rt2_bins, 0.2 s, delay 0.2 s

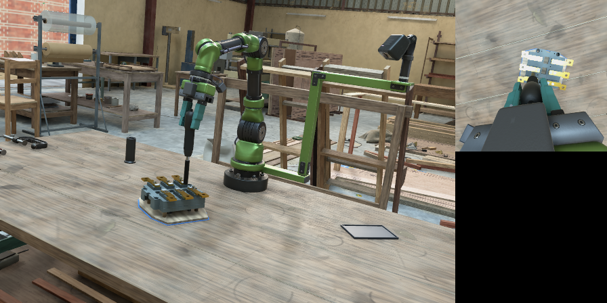R 416 21 285, 25 -1 -97, -7 -100 0, 35. Camera 1481 820 532, -83 -51 -23, -54 83 10

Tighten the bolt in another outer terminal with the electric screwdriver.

0 125 130 128 128 128 128 254
